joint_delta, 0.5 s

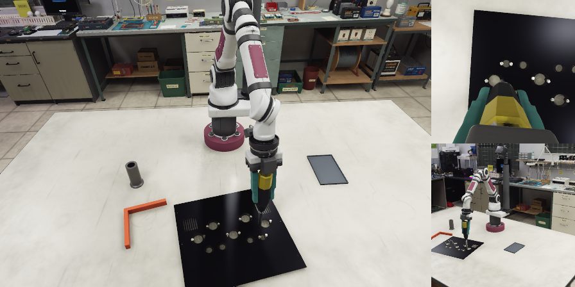R joints -11 28 103 -12 45 -13, 433 86 138, 17 4 -98, 21 -98 0, 33. Camera 883 -28 675, -78 -1 -62, 2 100 -3

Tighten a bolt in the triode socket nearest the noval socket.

R509496502517500480467
